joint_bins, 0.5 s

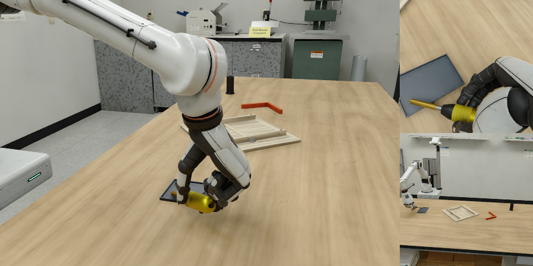R joints 6 39 75 -2 77 -63, 673 15 814, -46 -2 -89, 75 52 -40, 25, tips 22 44 176, 34 91 178, 9 88 178, -15 61 79, -31 59 72. Torso joints 380. Base. Camera 858 -542 1167, -28 90 -34, 96 29 -1

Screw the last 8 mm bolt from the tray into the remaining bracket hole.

123 116 144 128 113 137 19 128 128 128 128 128 128 128 128 128 128 128 128 128 128 128 128 128 128 128
